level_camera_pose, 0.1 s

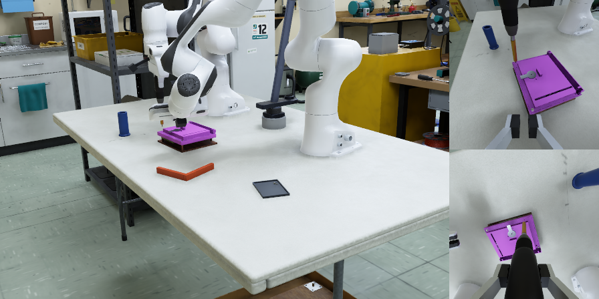R -256 322 1833, 1 100 0, -33 0 94, 34. L -184 416 1676, -24 55 80, 96 0 29, 10. Camera 555, -1 31 95, 100 4 0
R436580708501600500467500594034 L454604669476555580596500529010

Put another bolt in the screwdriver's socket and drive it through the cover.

R436582708501600500467500594024 L462605657472565571593500537010
